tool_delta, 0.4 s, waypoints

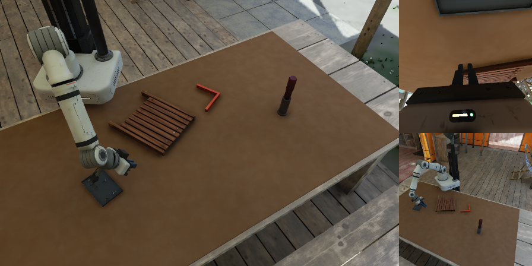R -259 1024 657, 37 83 41, -73 -1 68, 10. Base. Camera 1849, 0 78 62, 100 -1 0

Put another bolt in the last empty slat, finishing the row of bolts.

R629486429503453502500 B500500500
